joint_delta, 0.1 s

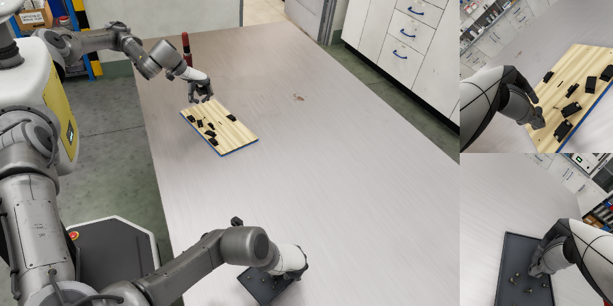R joints 24 88 -48 114 45 -40 59, 578 -487 5, 0 4 -100, 100 -5 0, 0, tips 19 47 122, 20 56 123, 7 48 70, -11 46 62. L joints 43 64 -55 139 35 -84 76, 546 215 73, 0 0 -100, -100 6 0, 0, tips 18 -39 122, 19 -63 123, 7 -47 80, -11 -43 71. Torso joints 602. Base. Camera 327 -848 794, 22 70 -67, 95 -30 0

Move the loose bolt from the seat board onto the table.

R501501500501501499500500t500504499i500498499m500499500r500499500 L500544506475564646355500t500500500i500500500m500500500r500500500 T498
